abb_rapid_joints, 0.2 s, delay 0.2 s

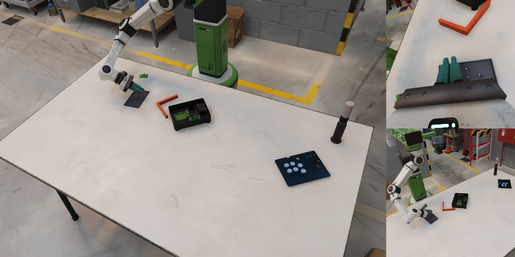R joints 89 58 -112 85 -72 87 -104, 616 -90 809, -29 74 -61, 96 25 -15, 6. Torso joints 446. Base. Camera 1588 932 1897, -56 -40 -73, -50 86 -9
MoveAbsJ [89.5,58.0,-112.0,84.6,-71.7,87.3,-104.2], vmax, fine, tool0;
g_MoveTo 6.2;
Set_torso [446.0];
Set_base [0.0,0.0,0.0];

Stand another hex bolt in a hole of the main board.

MoveAbsJ [84.2,59.9,-114.2,97.7,-76.4,78.6,-60.5], vmax, fine, tool0;
g_MoveTo 3.7;
Set_torso [447.9];
